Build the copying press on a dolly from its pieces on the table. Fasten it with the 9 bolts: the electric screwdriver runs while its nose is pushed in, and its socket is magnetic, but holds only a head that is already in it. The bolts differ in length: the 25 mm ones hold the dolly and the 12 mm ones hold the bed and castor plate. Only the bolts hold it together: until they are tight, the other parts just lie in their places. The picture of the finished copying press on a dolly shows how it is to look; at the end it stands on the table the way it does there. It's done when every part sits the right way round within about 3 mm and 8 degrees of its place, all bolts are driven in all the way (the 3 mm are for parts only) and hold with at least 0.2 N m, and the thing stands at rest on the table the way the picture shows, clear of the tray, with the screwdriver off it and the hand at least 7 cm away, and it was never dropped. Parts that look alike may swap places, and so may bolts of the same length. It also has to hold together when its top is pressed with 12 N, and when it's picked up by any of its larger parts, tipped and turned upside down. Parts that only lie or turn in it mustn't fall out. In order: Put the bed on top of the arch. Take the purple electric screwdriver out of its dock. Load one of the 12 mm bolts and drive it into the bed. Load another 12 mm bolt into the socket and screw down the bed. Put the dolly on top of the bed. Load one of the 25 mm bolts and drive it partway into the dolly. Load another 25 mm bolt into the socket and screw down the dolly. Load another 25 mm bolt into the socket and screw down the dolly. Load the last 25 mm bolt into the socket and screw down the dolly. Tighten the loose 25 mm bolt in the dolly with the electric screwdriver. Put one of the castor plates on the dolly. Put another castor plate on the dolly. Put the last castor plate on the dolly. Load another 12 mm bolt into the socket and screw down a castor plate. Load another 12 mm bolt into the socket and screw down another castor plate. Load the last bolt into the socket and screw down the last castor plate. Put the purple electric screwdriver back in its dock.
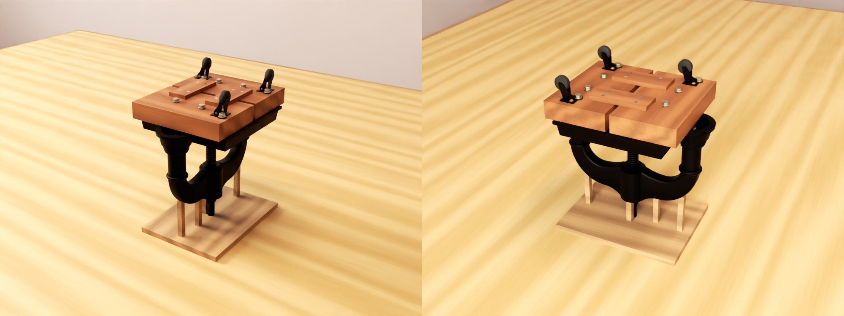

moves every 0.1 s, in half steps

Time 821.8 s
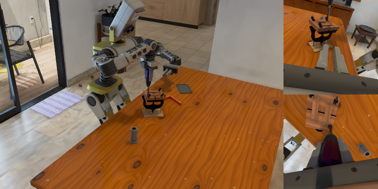C529 R522683630501600501556500417033e467647587 L554707699451517415414502550012e544693808

hold
hold
hold
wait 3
R500504500
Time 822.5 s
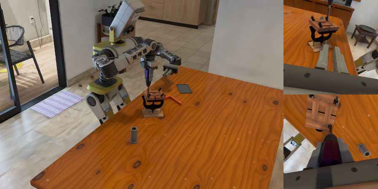C529 R522683630501600501556500417033e468649587 L554707699451518415414502550012e544694808

R500510500
R500516500
R500514500
R500512500
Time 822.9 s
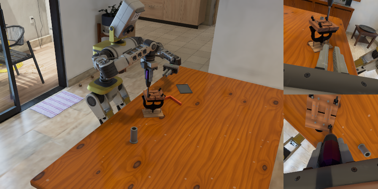C529 R522684630501600501556500417033e468650587 L554707699451518415414502550012e544694808

hold
hold
hold
R500512500
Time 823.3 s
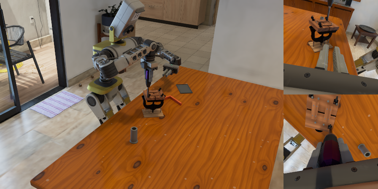C529 R522684630501600501556500417033e468650587 L554707699451517415414502550012e544694808

Re506518498
R500514500
hold
R500512500
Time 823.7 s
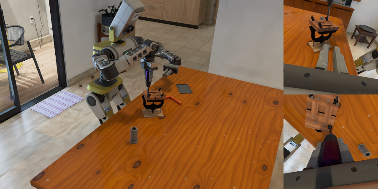C529 R522685630501600501556500417033e468651586 L554707699451517415414502550012e544693808

hold
hold
hold
hold
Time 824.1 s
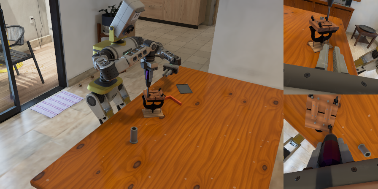C529 R522685630501600501556500417033e468652586 L554707699451517415414502550012e544693808

hold
R500512500
hold
hold
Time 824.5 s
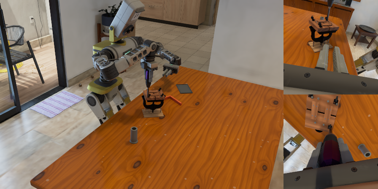C529 R522685630501600501556500417033e468652586 L554707699451517415414502550012e544693808

hold
R500512500
hold
R500514500
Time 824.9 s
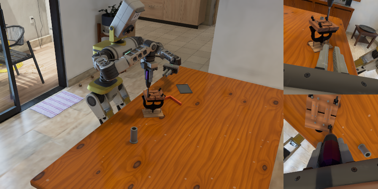C529 R522685630501600501556500417033e468652586 L554707699451517415414502550012e544693808

hold
hold
hold
hold
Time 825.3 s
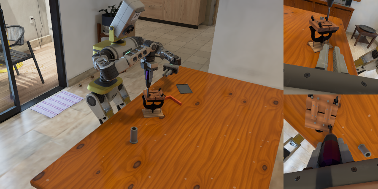C529 R522685630501600501556500417033e468652586 L554707699451517415414502550012e544693808

hold
hold
hold
hold
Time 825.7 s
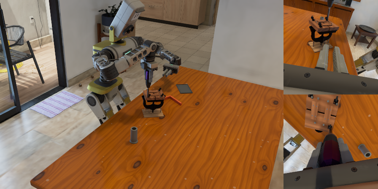C529 R522685630501600501556500417033e468652586 L554707699451517415414502550012e544693808

hold
R500512500
hold
hold
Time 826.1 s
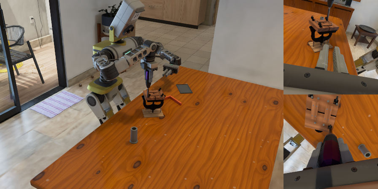C529 R522685631501600501556500417033e468652586 L554707699451517415414502550012e544693808

hold
hold
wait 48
R499508498e494496499
R499504498
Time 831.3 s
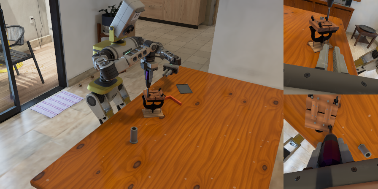C529 R522685630501600501556500417033e468651586 L554707699451517415414502550012e544693808

R500498500e494484502
R500490500
R500482500
R497472497500502500500e497480503
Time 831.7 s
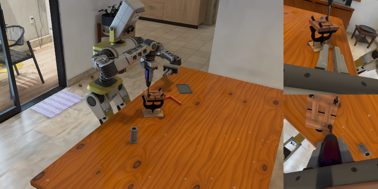C529 R522683630501600501556501417033e467649587 L554707699451518415414502550012e544694808

R496462493500506500500e488466505
R494464477500512500500
R487468456500520500500e460476499
R481474436500528500500e447482495
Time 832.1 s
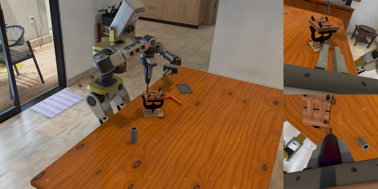C529 R520676623501600501546501411033e462643587 L554707699451517415414502550012e544693808

R475486417499538498500
R474498405497544500500
R470508400498546501500
R468514402500546500500
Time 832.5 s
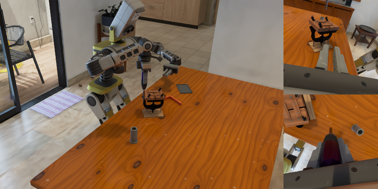C529 R514676603501600501515500401033e450646585 L554707699451517415414502550012e544693808

R468520402500546500500e447522495
R470528403498546501500
R472532406498546501500
R473540411500544500500
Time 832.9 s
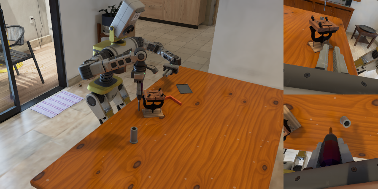C529 R507683582501600500481501402033e440651584 L554707699451518415414502550012e544693808

R474546415499540498500
R479548427499534498500
R483544444500526500500
R488536463498516501500
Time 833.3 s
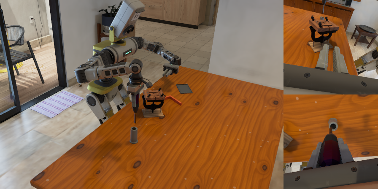C529 R503693568501600500459501409033e435656583 L554707699451518415414502550012e544693808

R493524482498508501500
R498512494500504500500
R499504498
hold
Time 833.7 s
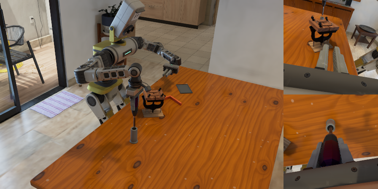C529 R502696566501600500456501410033e434657583 L554707699451518415414502550012e544693808

hold
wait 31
R500500500
R500508500
R500518503
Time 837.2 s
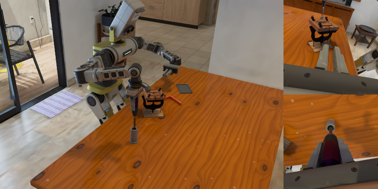C529 R502696566501600500456501410033e433657583 L554707699451518415414502550012e544694808

R498534504
R498550504
R497562503
R498566501
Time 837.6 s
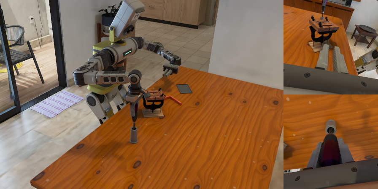C529 R502707567501600500456500410033e432660584 L554707699451518415414502550012e544694808

R500556500
R500540500
R500520500
L500500500
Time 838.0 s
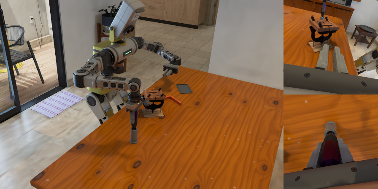C529 R502717567501600500456501410033e431662584 L554707699451518415414502550012e544694808

hold
hold
Re500512500
R500498500 Le500496500
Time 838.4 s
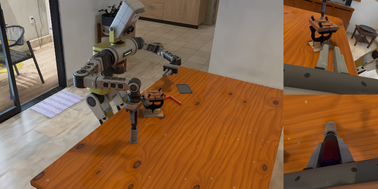C529 R502717567501600500456501410033e431663584 L554707699451518415414502550012e544694808

Re500504500
Le500494500
Re500508500
hold
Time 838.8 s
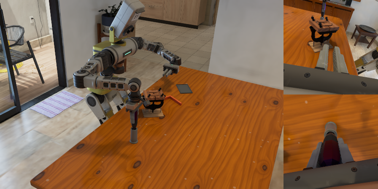C529 R502717567501600500456500410033e431663584 L554707699451518415414502550012e544693808

hold
R500498500
R500504500
R501508502
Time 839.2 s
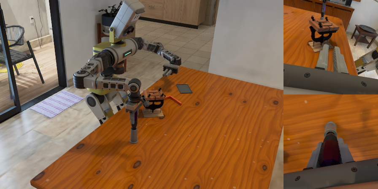C529 R502718567501600500456501410033e431664584 L554707699451518415414502550012e544694808

R501508502
R498508501
R498510501
R500510500
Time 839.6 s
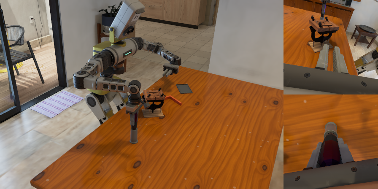C529 R502720567501600500456500410033e431664584 L554707699451518415414502550012e544694808

hold
hold
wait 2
Re500516500
Le500500500
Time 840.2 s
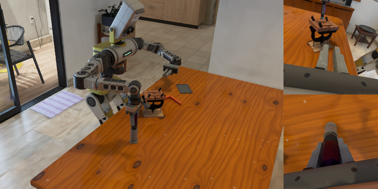C529 R502720567501600500456500410033e431666584 L554707699451518415414502550012e544695808

Re500506500
Le499494498
Re500508500
hold
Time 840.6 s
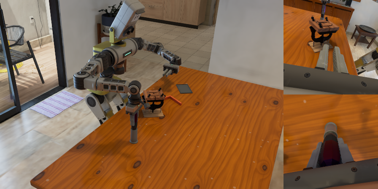C529 R502720567501600500456500410033e431666584 L554707699451518415414502550012e544694808

hold
hold
R500502500500500500519
R500500500
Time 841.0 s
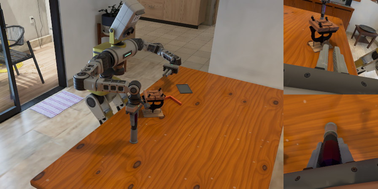C529 R502720567501600500456500410044e431666584 L554707699451518415414502550012e544695808

R500492500
R500476500
R500458500
R500440500
